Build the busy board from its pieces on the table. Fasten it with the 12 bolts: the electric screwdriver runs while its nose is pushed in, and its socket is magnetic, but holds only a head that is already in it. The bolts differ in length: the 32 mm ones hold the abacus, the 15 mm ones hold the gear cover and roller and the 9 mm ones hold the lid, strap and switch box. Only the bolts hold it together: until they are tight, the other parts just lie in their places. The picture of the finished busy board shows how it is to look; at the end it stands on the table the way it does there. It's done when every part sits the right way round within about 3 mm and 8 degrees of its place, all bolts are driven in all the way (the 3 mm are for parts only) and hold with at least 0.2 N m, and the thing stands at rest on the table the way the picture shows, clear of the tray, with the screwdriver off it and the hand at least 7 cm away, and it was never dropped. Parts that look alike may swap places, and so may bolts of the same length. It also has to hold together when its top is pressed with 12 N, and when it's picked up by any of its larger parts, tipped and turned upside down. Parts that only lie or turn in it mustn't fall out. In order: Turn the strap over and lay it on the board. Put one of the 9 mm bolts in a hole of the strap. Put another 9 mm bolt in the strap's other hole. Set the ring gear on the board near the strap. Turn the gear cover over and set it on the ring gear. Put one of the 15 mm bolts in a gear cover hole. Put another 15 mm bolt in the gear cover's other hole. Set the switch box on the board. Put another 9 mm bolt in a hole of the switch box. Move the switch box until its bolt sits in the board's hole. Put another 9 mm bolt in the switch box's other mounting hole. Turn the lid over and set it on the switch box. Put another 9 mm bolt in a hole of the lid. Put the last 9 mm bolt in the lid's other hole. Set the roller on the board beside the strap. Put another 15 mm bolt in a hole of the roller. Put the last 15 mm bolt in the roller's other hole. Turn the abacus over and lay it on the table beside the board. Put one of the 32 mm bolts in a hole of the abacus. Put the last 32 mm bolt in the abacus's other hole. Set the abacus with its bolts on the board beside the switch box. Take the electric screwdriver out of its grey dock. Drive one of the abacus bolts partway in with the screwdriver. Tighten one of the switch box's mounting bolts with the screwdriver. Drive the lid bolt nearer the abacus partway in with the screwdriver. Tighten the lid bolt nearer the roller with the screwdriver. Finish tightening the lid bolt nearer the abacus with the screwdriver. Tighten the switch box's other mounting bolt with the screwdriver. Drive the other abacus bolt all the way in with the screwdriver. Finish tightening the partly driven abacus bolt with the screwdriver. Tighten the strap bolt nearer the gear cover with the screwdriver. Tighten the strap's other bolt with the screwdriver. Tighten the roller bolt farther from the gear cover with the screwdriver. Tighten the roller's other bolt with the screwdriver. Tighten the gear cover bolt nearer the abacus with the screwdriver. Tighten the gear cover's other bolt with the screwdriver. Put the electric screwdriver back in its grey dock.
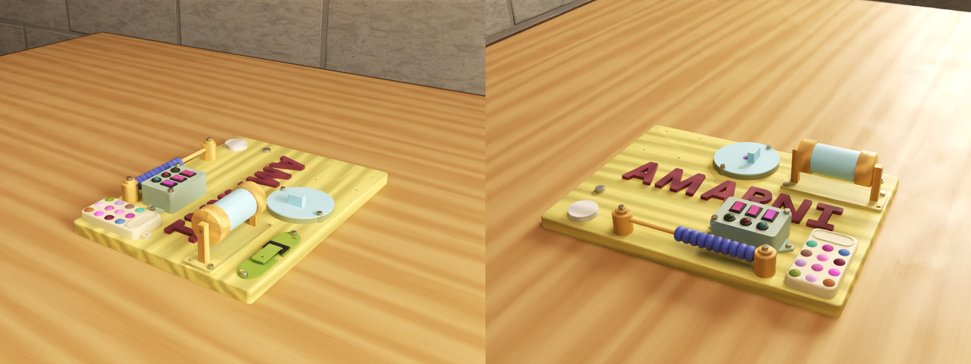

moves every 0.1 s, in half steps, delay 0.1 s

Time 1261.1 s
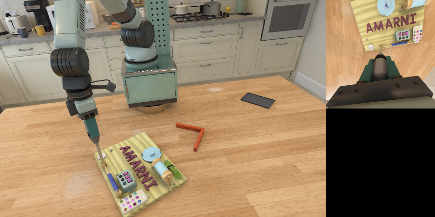C533 R436597377499600499553500416034e441478431

R501508502
R500510500
R500512500
hold
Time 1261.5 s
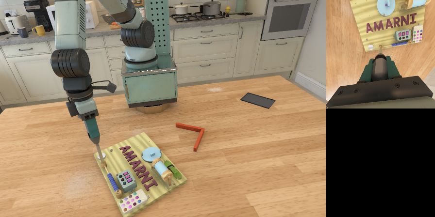C533 R436598377499600500553500416034e441478431

hold
R500506500
hold
R500508500
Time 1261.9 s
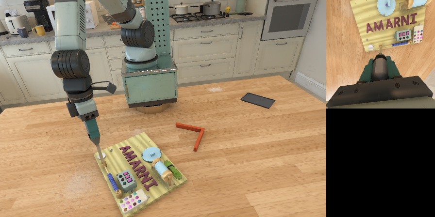C533 R436599377500600500554500416034e441478431

hold
hold
hold
hold
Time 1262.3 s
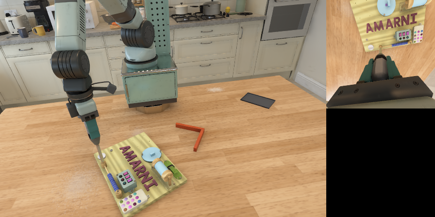C533 R436599377500600500554500416034e441478430

hold
hold
hold
hold
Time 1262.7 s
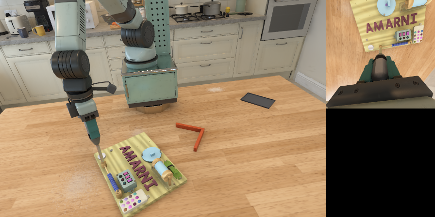C533 R436599377500600500554500416034e441478430

R501508502
hold
R500506500
hold
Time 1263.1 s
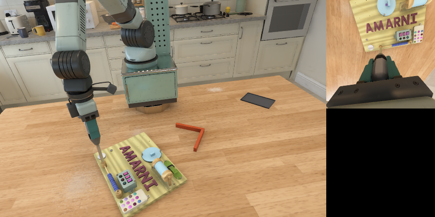C533 R436599377499600500554500416034e441478430

hold
hold
R503506501
hold
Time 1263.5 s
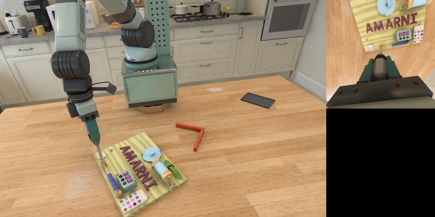C533 R436599377499600500553500415034e441478430

R500506500498500501500
hold
R497508499
hold
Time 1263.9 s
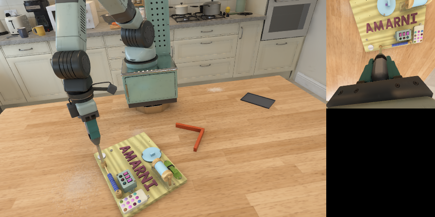C533 R436599377499600500553500416034e441478430

hold
R500506500
hold
hold
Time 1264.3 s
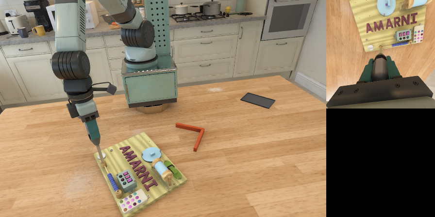C533 R436599377499600500553500415034e441479430

hold
R500508500
hold
hold
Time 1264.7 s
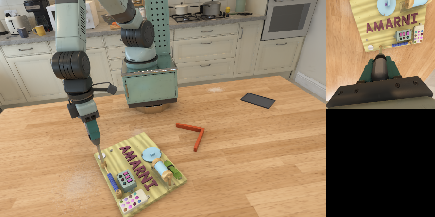C533 R436600377499600500553500415034e441479430

hold
hold
hold
hold
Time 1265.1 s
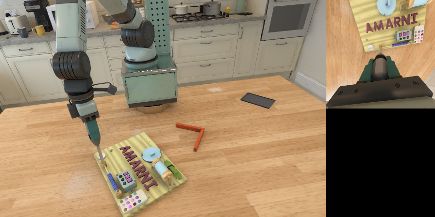C533 R436600377499600500554500416034e441479430

hold
hold
hold
hold
hold
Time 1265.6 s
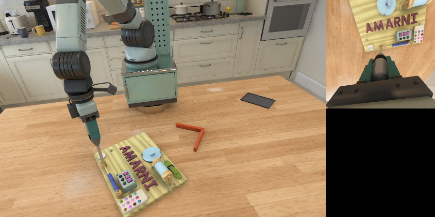C533 R436600377499600500553500415034e441479430

hold
hold
hold
hold
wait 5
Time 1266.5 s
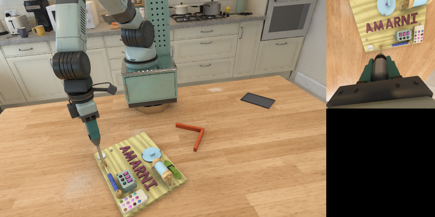C533 R436600377499600500553500415034e441479430

hold
hold
hold
hold
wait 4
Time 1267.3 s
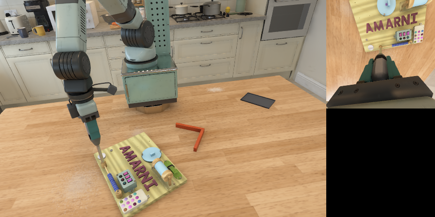C533 R436600377499600500553500415034e441479430

hold
hold
hold
hold
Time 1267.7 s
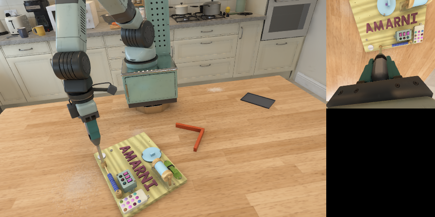C533 R436600377499600500553500415034e441479430

hold
hold
hold
hold
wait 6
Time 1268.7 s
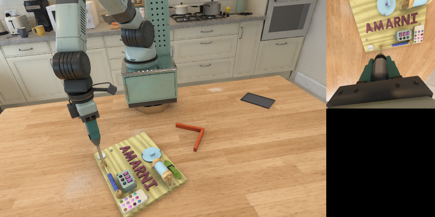C533 R436600377499600500553500415034e441479430

hold
hold
hold
hold
hold
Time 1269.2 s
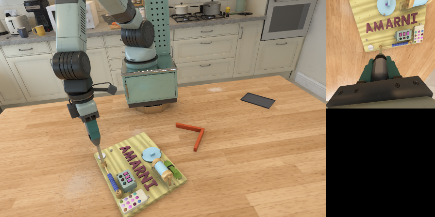C533 R436600377499600500553500415034e441479430

hold
hold
hold
hold
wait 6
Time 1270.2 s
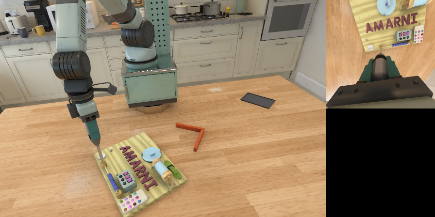C533 R436600377499600500553500415034e441479430

hold
hold
hold
hold
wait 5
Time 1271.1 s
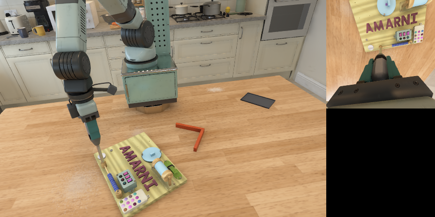C533 R436600377499600500553500415034e441479430

hold
hold
hold
hold
hold
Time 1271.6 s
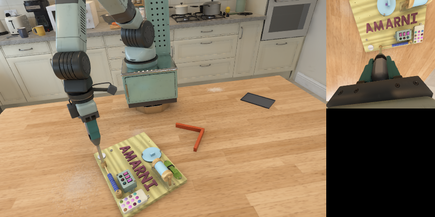C533 R436600377499600500553500415034e441479430

hold
hold
hold
hold
hold
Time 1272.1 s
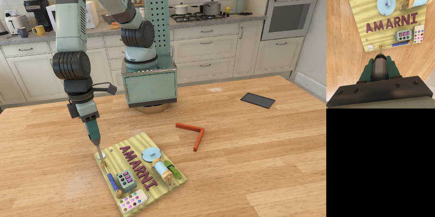C533 R436600377499600500553500415034e441479430

hold
hold
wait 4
R499502498
R500480500500494500500
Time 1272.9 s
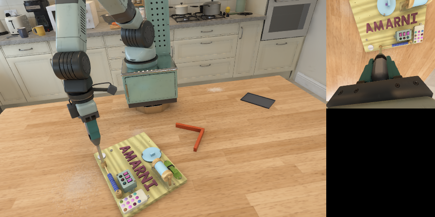C533 R436600377499600500553500415034e441479430

R498458501498490501500
R498462501498492501500
R498480501500496500500
hold
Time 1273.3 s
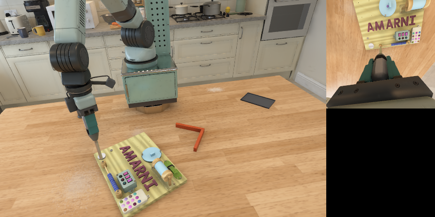C533 R436594377499600499557500418034e442476434

hold
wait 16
R502498499
R511500499
R527500500
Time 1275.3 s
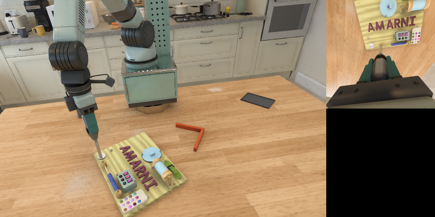C533 R436593377499600499558500418034e442476434

R552502500500502500500
R573502502500504500500
R592506504e542496489
R603508503500502500500
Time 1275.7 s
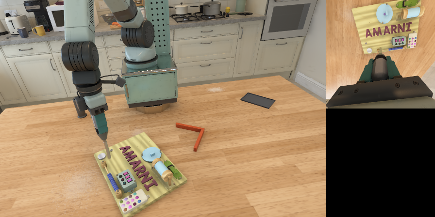C533 R448594378499600499556500417034e449475432

R608506504500504500500
R606502503
R605502502
R600502502499502498500
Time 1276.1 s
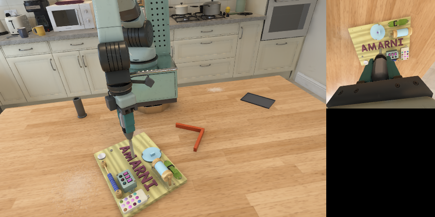C533 R470596378499600499555500416034e461474429

R592502504
R580504506500502500500
R559506505
R537508501
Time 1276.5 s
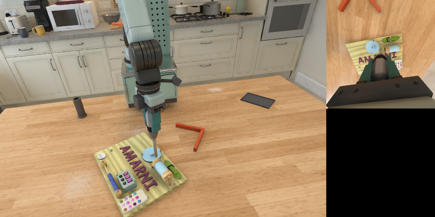C533 R488597379499600499554500416034e471475428

R518504500
hold
hold
R500498500
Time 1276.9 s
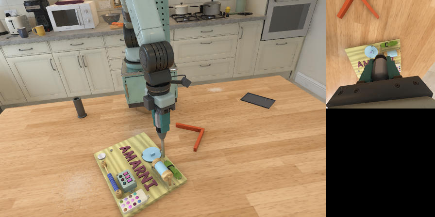C533 R491598379499600499554500416034e472476427

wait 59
R500500500
R503504501e493504495
R503508501
R503510501
R504510503
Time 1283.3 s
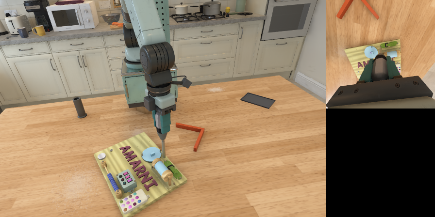C533 R492599379499600499554500416034e472477426

R504512503
R503510501
R502510499
R501510497
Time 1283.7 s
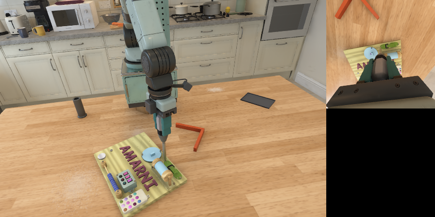C533 R492602379499600499554500416034e472478425

R500508500
R498504501
R500502500
R500502500500502500500
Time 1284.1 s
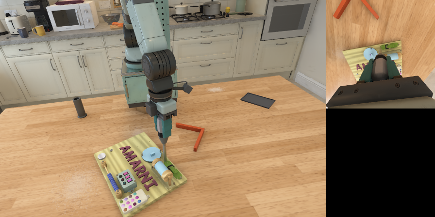C533 R492604379499600499554500416034e472479424

R501504502
R499506503
R499510503
R501510502
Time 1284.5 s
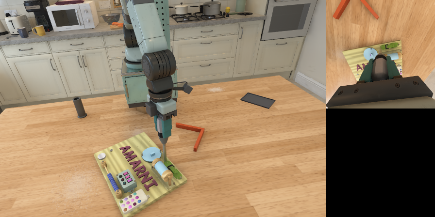C533 R492604379499600499553499415034e473479424

R501510502
R498508501
R498508501
hold
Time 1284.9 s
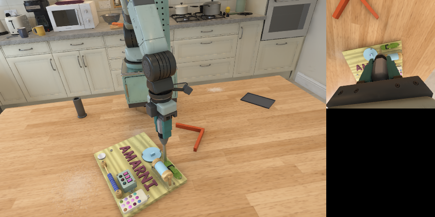C533 R492604379499600499553499415034e473479423

R500506500
hold
hold
R500508500
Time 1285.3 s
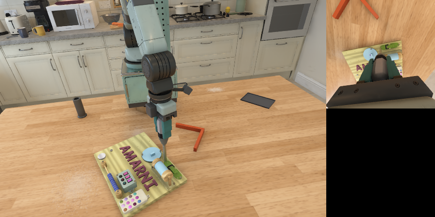C533 R492604379499600499553500415034e473480423

hold
hold
hold
hold
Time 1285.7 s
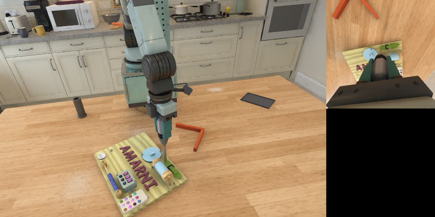C533 R492605379499600499553500415034e473480423

hold
R500508500
hold
hold
